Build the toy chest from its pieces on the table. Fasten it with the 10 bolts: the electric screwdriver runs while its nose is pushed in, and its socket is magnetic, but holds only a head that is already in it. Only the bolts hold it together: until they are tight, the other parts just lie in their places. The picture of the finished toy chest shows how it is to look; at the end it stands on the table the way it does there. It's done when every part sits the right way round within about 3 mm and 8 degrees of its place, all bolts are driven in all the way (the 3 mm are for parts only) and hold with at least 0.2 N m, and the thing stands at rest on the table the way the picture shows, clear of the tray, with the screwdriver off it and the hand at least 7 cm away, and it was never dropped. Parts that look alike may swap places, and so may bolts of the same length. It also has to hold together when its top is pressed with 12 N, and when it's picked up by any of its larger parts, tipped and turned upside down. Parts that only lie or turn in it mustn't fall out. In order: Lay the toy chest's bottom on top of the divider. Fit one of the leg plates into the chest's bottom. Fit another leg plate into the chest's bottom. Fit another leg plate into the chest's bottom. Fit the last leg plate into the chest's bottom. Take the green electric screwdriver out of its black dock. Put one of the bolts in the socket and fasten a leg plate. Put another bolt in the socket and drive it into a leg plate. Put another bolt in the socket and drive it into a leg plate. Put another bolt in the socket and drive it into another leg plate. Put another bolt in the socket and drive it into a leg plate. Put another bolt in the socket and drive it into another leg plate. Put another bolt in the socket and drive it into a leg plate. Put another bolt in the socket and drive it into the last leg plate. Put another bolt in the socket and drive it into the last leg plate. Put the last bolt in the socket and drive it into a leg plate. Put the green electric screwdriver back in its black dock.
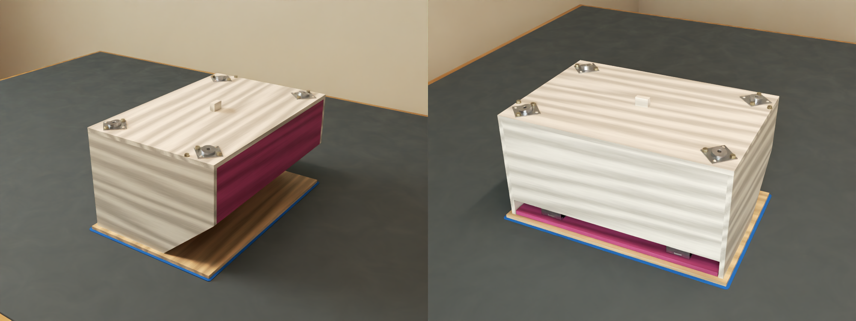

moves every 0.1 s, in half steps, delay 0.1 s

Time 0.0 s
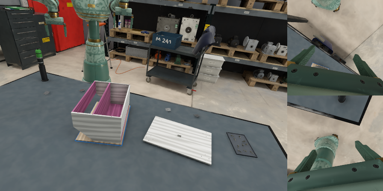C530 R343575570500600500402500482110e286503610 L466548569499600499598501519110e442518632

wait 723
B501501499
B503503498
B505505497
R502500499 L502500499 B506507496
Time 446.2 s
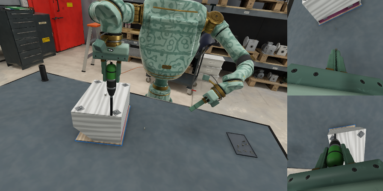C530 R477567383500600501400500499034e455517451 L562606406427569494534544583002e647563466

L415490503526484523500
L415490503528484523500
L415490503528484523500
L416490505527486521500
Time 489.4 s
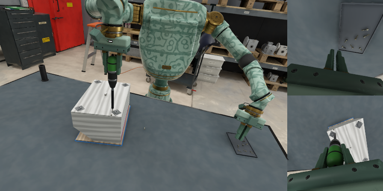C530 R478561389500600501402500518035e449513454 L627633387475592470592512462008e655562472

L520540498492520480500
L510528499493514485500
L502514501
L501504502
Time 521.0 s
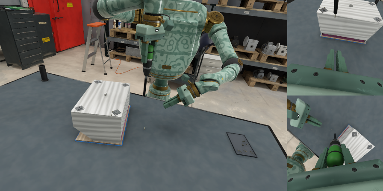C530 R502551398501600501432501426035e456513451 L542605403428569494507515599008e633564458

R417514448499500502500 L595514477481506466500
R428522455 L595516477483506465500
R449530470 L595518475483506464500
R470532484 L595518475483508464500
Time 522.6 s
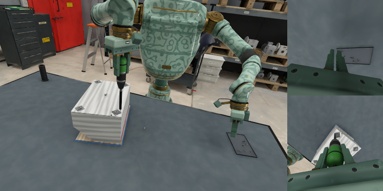C530 R485561388500600501432500426035e455520451 L619625383515595471555517582008e646553459

L562554483497508463500
L545554490499506469500
L524544497499506477500
L510528499498504486500
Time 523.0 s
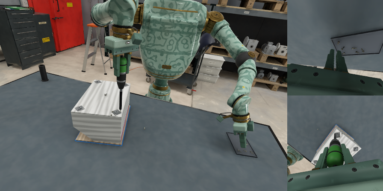C530 R485562388500600501432500427035e455521451 L632637380537588469562502578008e638557457

L501514502
L498504501499500498500
hold
hold
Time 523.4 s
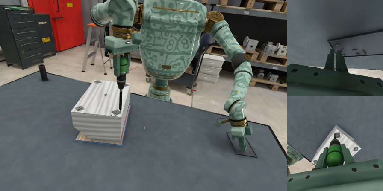C530 R485562388500600501432500426035e455521451 L632639379539586468563500578008e636558456

hold
L501498502
hold
hold
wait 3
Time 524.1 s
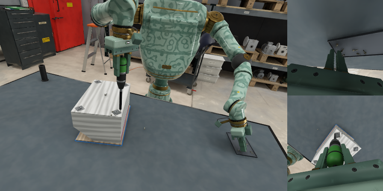C530 R485562388500600501432500426035e455521451 L632639379539586468563500578008e636558457

hold
hold
hold
hold
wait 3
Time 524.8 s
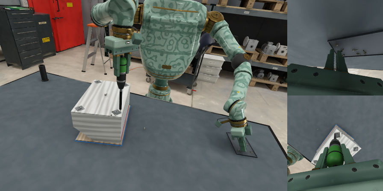C530 R485562388500600501432500426035e455521451 L632639379539586468563500578008e636558457

hold
hold
hold
hold
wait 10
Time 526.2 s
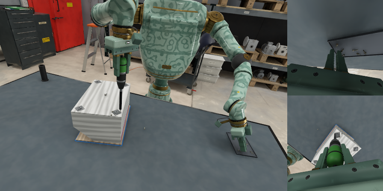C530 R485562388500600501432500426035e455521451 L632639379539586468563500578008e636558457

hold
hold
hold
hold
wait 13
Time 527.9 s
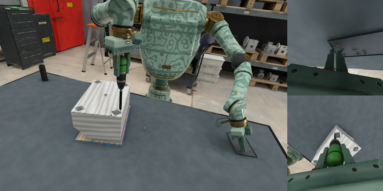C530 R485562388500600501432500426035e455521451 L632639379539586468563500578008e636558457

hold
hold
hold
hold
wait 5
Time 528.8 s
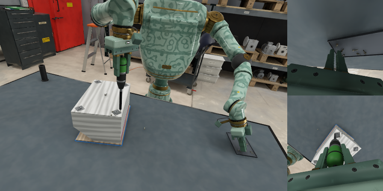C530 R485562388500600501432500426035e455521451 L632639379539586468563500578008e636558457

hold
hold
hold
hold
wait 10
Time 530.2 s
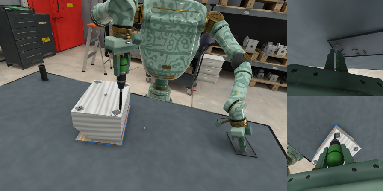C530 R485562388500600501432500426035e455521451 L632639379539586468563500578008e636558457

hold
hold
hold
hold
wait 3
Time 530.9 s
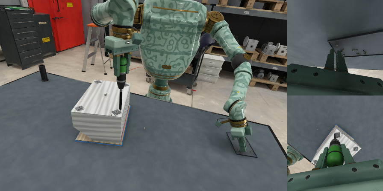C530 R485562388500600501432500426035e455521451 L632639379539586468563500578008e636558457

hold
hold
hold
hold
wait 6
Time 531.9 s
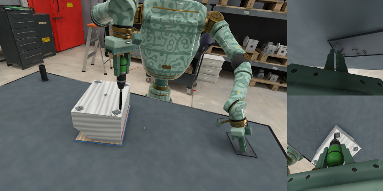C530 R485562388500600501432500426035e455521451 L632639379539586468563500578008e636558457

hold
hold
hold
hold
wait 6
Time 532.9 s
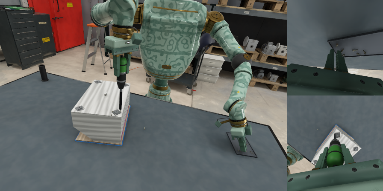C530 R485562388500600501432500426035e455521451 L632639379539586468563500578008e636558457

hold
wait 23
L501500502
R499500502 L501506502
R498502501 L499512502
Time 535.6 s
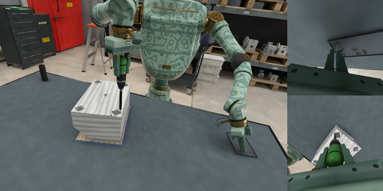C530 R485562388500600501432500426035e455521451 L632639379539586468563501578008e636559457

R500502500 L498514501
R501500502 L500512500
R501500502 L498510501
R501500502 L501508502
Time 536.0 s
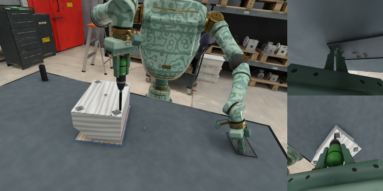C530 R485563388499600501432500426035e455521451 L632642379539586468563500578008e633560456

hold
R501498502
R501498502
hold
R500498500
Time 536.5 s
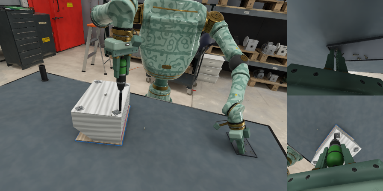C530 R485563388500600501432500426035e454522451 L631643379539586468563501578008e633560456

hold
hold
hold
L501500502500500500492
R501500502e502510499
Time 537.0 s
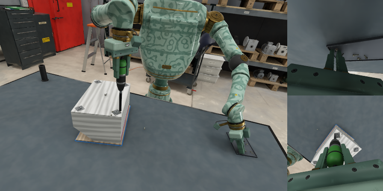C530 R485563388500600501432500426035e455522451 L631643380539586468563501578006e633560457

R501506502
R501510502
R501510502
R500508500
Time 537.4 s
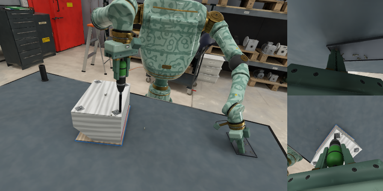C530 R485565388499600500432500427035e455524451 L631643380539586468563501578002e633560457

R500512500
hold
hold
hold
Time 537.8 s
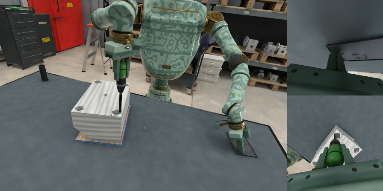C530 R485566388499600501432500426035e455524451 L631643380539586468563501578002e633560457

hold
hold
hold
hold
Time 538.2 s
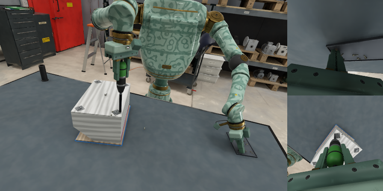C530 R485566388499600501432500426035e455524451 L631643380539586468563501578002e633560457

hold
hold
hold
hold
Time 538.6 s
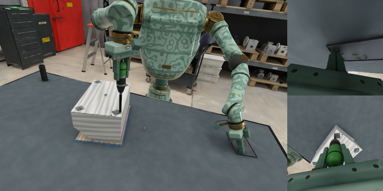C530 R485566388499600501432500426035e455524451 L631643380539586468563501578002e633560457

hold
hold
L500498500
L500490500
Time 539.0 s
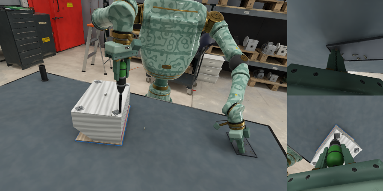C530 R485566388499600501432500426035e455524451 L631643380539586468563501578002e633560457

L500480500
L496468499500498506500
L488456502500496515500
L475440506501494523500e547468504
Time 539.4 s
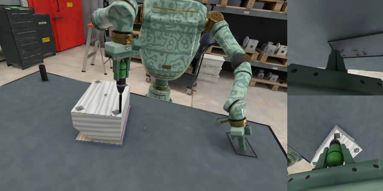C530 R485566388499600501432500426035e455524451 L630636380535588468562504579002e638557457

R501506502 L457432511502492529500
L438432515504490532500
R500508500 L422438518505490536500
L410446521505490536500
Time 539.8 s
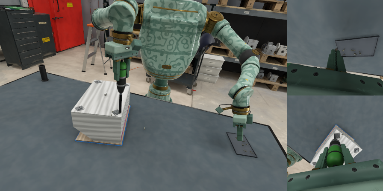C530 R485566388499600501432500426035e455524451 L616621383514595471553518583002e646552458

L405454523507488536500
L401462524509488535500
L397468525509490537500e491496492
L395472526509490537500
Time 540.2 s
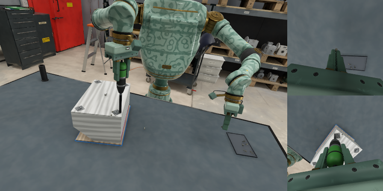C530 R485566388499600501432500426035e455524451 L596613388491597477540525588002e646550457

R499506502 L396474528511490536500
L393478526513488536500
R498508501 L395478526512488534500
L397480525512490534500
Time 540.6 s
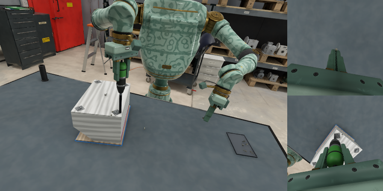C530 R485566388500600501432500426035e455525451 L573609394469593483526525593002e641552456

L397482525514490533500
L397484525514490533500
L396484528516492533500
L396486528516492533500
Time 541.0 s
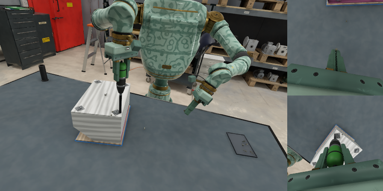C530 R485566388500600501432500426035e455525451 L554606399451586490516520597002e634556455

R500508500 L396488528518492532500
L397488525518492532500
L399488525518492530500
L410492521516494526500
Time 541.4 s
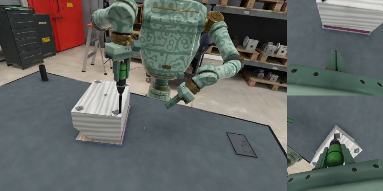C530 R485567388499600501432500426035e455525451 L532604404432574498506509599002e623562454

L424494519515496523500
L450498513512498517500
L473496506505498511500
L489498504
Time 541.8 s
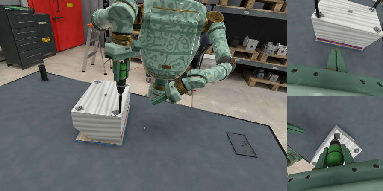C530 R485567388500600501433500426035e455525451 L521603407424565502504501600002e616565455

L494500502501500502500
hold
R500508500 L500500500
hold
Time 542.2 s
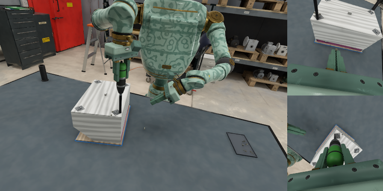C530 R485567388499600501432500426035e455525451 L520603408423564502504501600002e615565455

L500500500
L498500501
hold
hold
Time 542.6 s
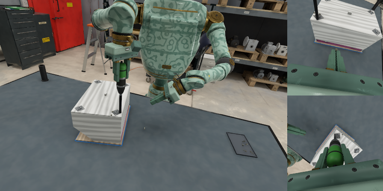C530 R485567388499600501432500426035e455525451 L519603408423564502504501600002e615565455

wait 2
R498504501
R498498501
R500492500
R501484502
R501472502 L500498500
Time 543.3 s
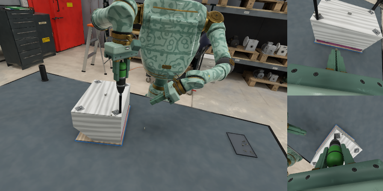C530 R485566388500600501432500426035e455524451 L519603408423564502504501600002e615565455

R501454502
R501450502
R501460502
R501474502
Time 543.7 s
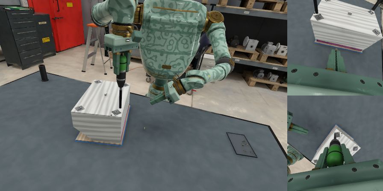C530 R485558388500600500432500427035e455519451 L519603407423564502504501600002e615565455

R500484500
hold
hold
R499498502
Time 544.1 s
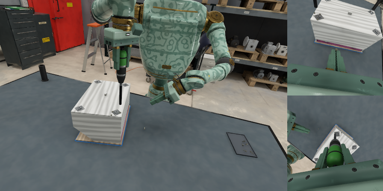C530 R485555388500600501432500426035e456518451 L519603407423564502504501600002e615565455

hold
hold
hold
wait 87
R506494505500502500500
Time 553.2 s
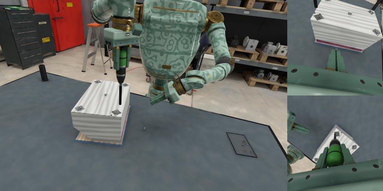C530 R485555388500600501432500427035e455518451 L519603407423564502504501600002e615565455

R516492510500506500500
R532488522500512500500
R552484534500520500500
R570482543500528500500
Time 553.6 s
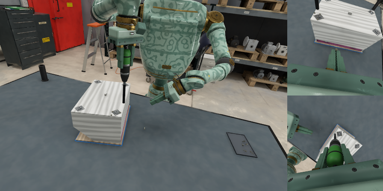C530 R491554392499600500426500433035e455516451 L519603407423564502504501600002e615565455

R585484553500534500500
R593486557500536500500
R592492555500534500500
R575504548502530499500
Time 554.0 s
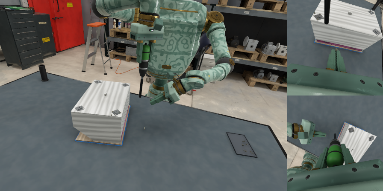C530 R510552403499600500412499453035e458510450 L519603407423564502504501600002e615565455

R553516536501524498500
R529520520499514498500
R513518509500506500500
R505512503
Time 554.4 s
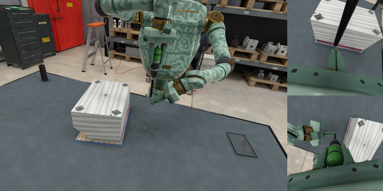C530 R517556408499600500407499464035e460510449 L519603407423564502504501600002e615565455

R501506502
R500502500
R500500500
hold
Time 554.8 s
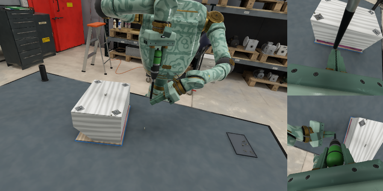C530 R518558407499600500407500464035e460511449 L519603407423564502504501600002e615565455

hold
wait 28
R499498504
R500500506
R500502508
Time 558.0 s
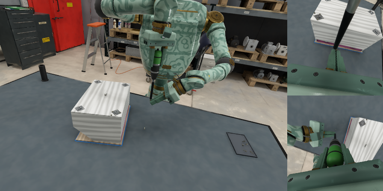C530 R518558408499600500407499464035e460511449 L519603407423564502504501600002e615565455

R500502508
R499502504 L501498502
R499504502
R501504502500498500500
